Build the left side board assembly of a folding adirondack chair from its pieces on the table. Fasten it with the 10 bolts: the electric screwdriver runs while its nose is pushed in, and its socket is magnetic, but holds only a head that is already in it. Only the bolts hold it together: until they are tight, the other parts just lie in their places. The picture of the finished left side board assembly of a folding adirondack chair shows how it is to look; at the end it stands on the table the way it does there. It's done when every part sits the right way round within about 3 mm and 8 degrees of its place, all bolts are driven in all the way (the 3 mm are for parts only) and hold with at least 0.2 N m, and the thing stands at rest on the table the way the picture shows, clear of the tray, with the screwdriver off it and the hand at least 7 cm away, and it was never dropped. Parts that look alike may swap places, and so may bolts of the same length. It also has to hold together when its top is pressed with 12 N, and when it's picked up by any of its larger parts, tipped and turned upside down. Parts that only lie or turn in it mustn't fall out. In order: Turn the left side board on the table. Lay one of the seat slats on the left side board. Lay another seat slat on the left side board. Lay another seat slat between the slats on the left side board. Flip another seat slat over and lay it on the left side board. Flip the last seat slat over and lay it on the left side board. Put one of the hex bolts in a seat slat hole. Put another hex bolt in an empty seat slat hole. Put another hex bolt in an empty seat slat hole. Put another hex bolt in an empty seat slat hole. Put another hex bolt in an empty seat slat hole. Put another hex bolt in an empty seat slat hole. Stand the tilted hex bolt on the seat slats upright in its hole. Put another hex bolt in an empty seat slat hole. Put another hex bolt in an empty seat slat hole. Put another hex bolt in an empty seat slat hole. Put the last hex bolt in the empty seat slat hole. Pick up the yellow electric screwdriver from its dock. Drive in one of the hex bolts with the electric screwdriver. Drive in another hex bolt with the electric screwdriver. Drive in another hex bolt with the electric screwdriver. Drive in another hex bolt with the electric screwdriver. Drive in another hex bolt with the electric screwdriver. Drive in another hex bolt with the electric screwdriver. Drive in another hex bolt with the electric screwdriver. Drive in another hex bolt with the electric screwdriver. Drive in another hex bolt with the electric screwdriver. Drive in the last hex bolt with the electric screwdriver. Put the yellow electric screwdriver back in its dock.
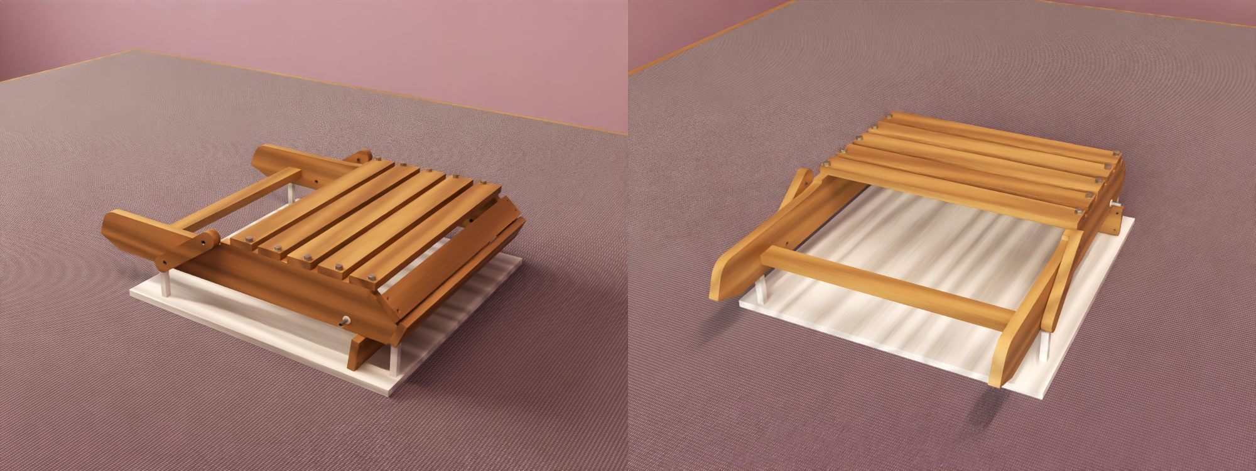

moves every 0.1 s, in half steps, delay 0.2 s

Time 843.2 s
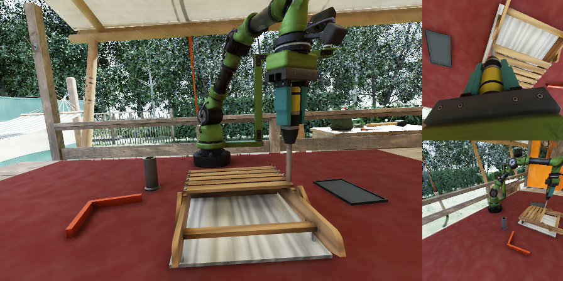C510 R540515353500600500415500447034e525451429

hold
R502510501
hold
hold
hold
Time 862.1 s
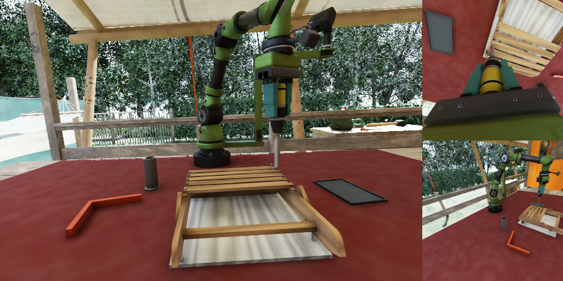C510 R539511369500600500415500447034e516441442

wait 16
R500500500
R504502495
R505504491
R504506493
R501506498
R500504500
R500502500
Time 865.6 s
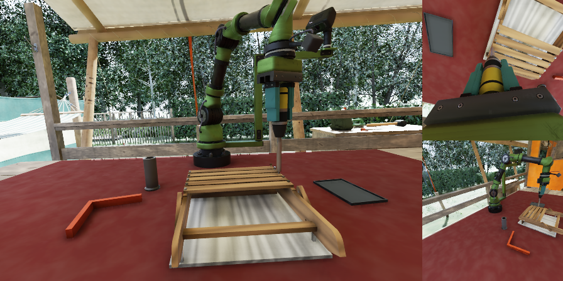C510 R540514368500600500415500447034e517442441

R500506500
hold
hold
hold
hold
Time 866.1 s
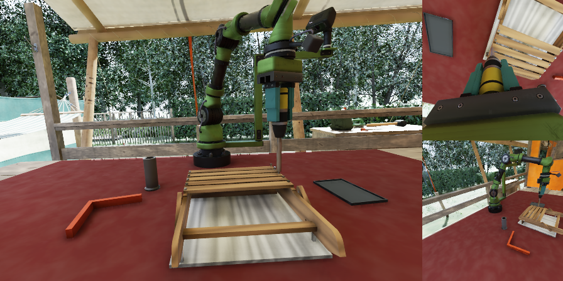C510 R540514368500600500415500447034e517442441

R500508500
hold
hold
hold
hold
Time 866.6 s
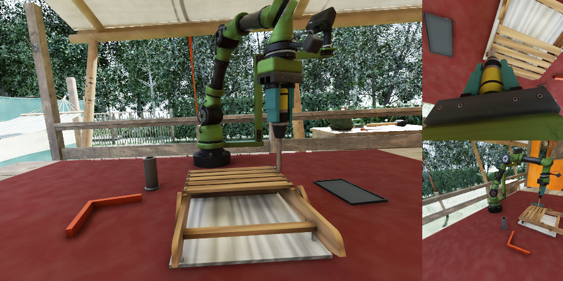C510 R540514368500600500415500447034e517442441

R499508502
hold
hold
hold
hold
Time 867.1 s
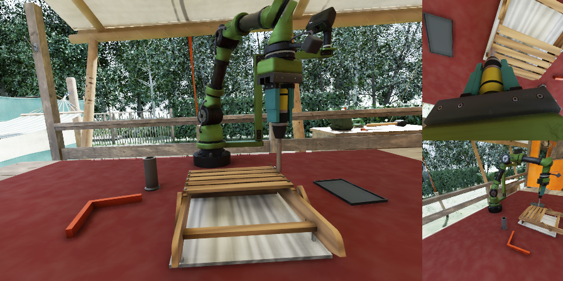C510 R540514368500600500415500447034e517442441

R498508499
hold
hold
hold
hold
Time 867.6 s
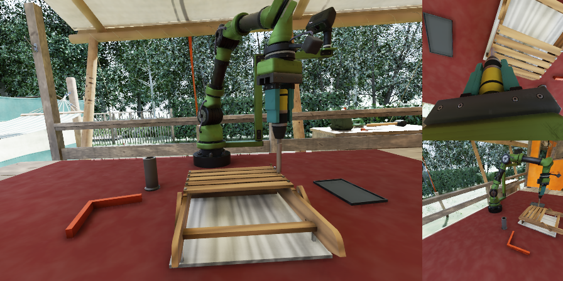C510 R540515368501600500415500447034e517442441

R500508500
hold
hold
hold
hold
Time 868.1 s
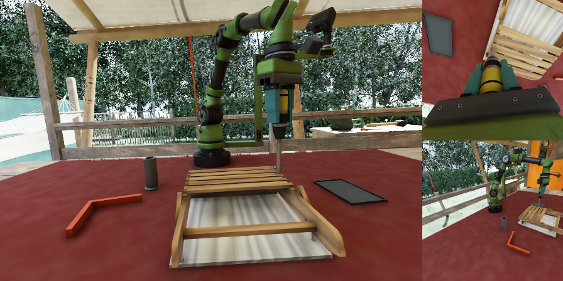C510 R540515368500600500415500447034e517442441

R499508502
hold
R500508500
hold
hold
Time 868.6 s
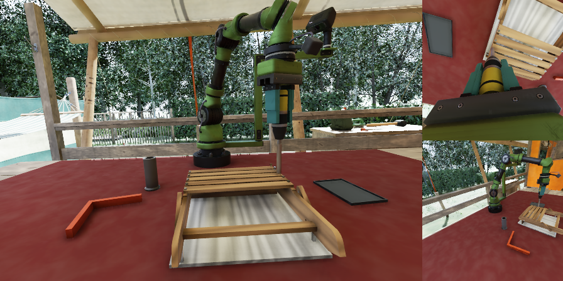C510 R540515368500600500415500447034e517442441

R499508502
hold
R500508500
hold
hold
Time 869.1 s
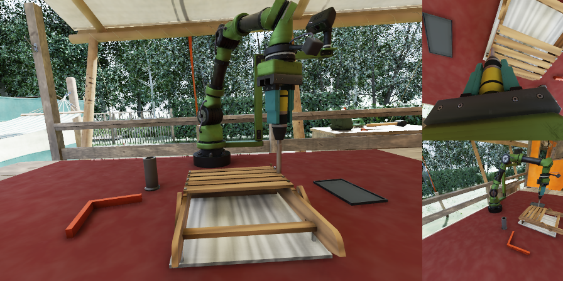C510 R540515368500600500415500447034e517442441

R499508502
hold
hold
hold
hold
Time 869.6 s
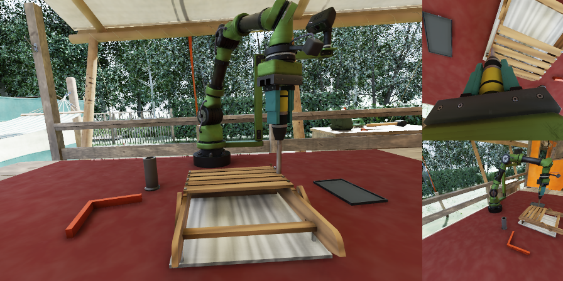C510 R540515368500600500415500447034e517442441

hold
R500508500
hold
hold
hold
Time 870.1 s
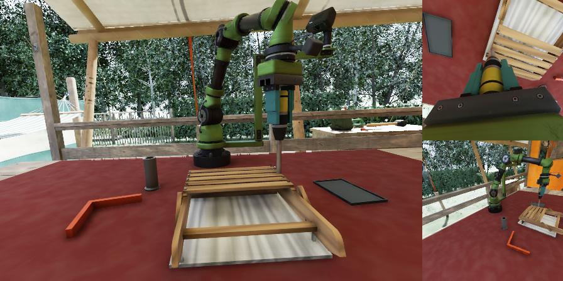C510 R540515368500600500415500447034e517442441

hold
hold
hold
R506506506496498507500
R520500515489498520500
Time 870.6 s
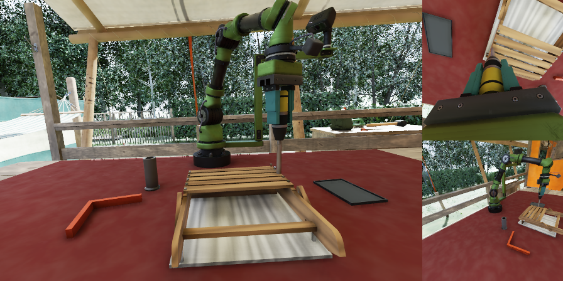C510 R540516368500600500415500447034e517442441

R531498521483500528500
R535506522481502532500
R533510521482500530500
R531512521482500530500e524506510
R524506516486500523500
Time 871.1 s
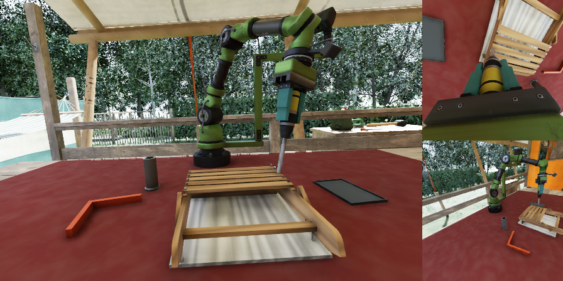C510 R547516372478597486418474449034e522442446

R510496508
R499486502501500498500e489496496
R492480499504500493500
R481480500509500484500
R472478503517500474500
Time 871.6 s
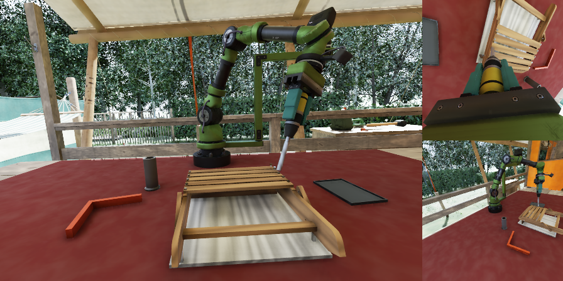C510 R550515375467592479422461451034e525443447

R465482505521500469500
R460488506521500467500
R465494505517500472500
R473496504513500479500
R484498503508500488500
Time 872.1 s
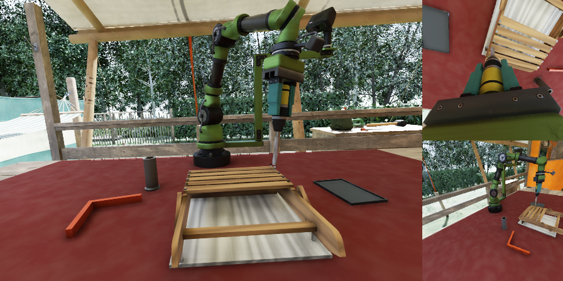C510 R541511376492600495415491447034e514439448

hold
hold
hold
hold
hold
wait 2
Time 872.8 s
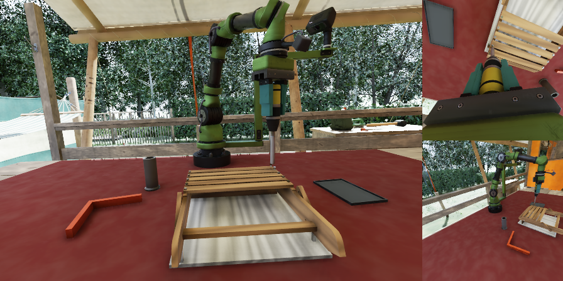C510 R538511376500600500415500447034e511439448

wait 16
R501502496
R505504491
R506504489
R504506495
hold
R500504500
R500504500
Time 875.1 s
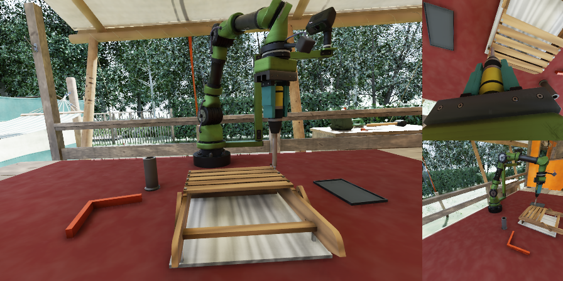C510 R539512375500600500415500447034e512439446

hold
R500502500
R500504500
hold
R500506500
hold
R499506502
hold
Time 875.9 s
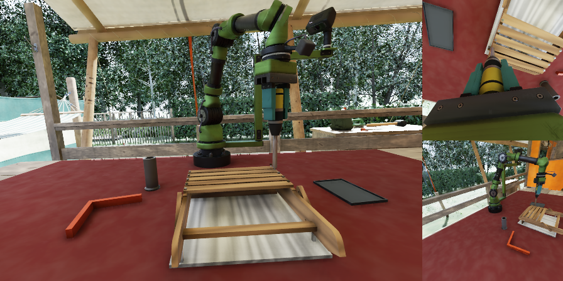C510 R539514375500600500415500447034e513439446

R500506500
hold
R498508499
hold
hold
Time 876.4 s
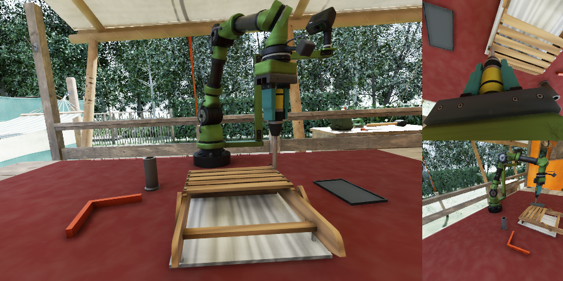C510 R539514375500600500415500447034e513439446

hold
hold
R500508500
hold
hold
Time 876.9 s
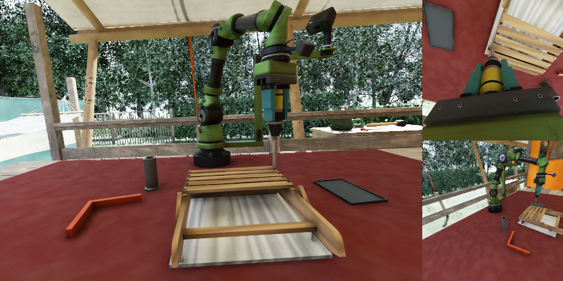C510 R539514375500600500415500447034e513439446

hold
R499508502
hold
R500506500500500500500
R500506500
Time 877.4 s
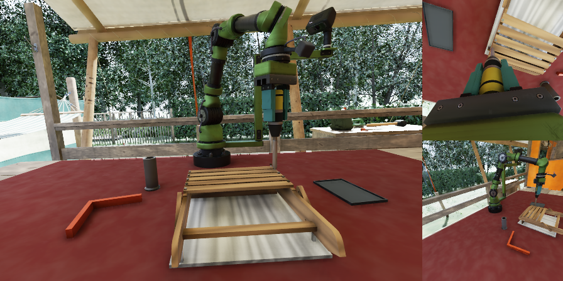C510 R539514375500600500415500447034e513439446

R500508500
hold
R499508502
hold
R500508500
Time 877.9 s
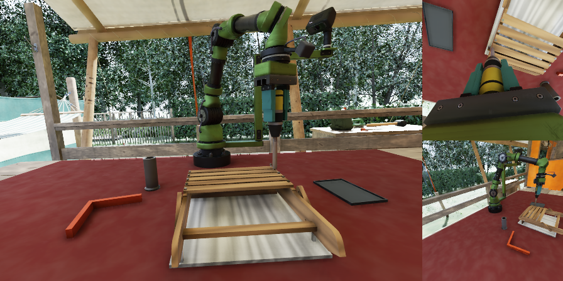C510 R539515375500600500415500447034e513439446

R500508500
hold
hold
hold
R500508500
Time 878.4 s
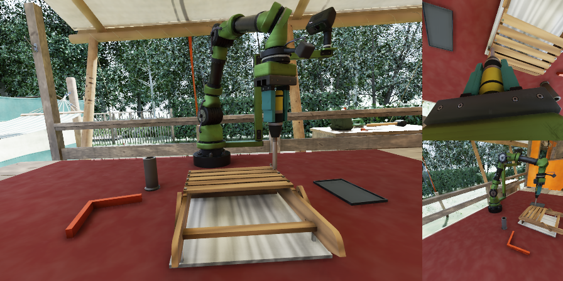C510 R539515375500600500415500447034e513439446

hold
hold
R500508500
hold
hold
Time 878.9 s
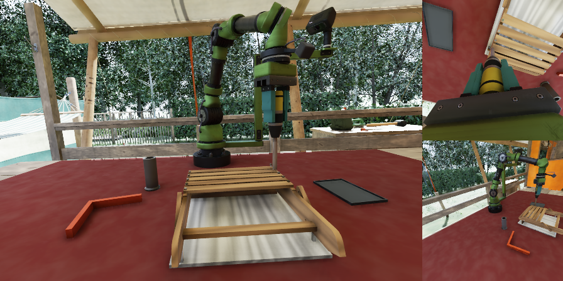C510 R539515375500600500415500447034e513440446

R499508502
hold
R500508500
R500508500
hold
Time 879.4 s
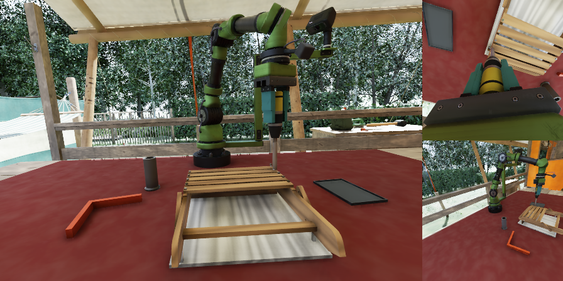C510 R539515375500600500415500447034e513439446

hold
R500508500
hold
hold
hold
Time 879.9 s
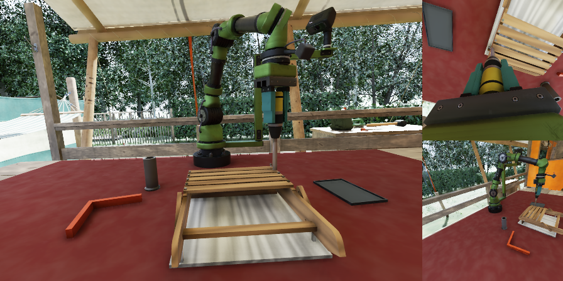C510 R539515375500600500415500447034e513440446

hold
hold
hold
R503506503497500503500
R515502511491500516500
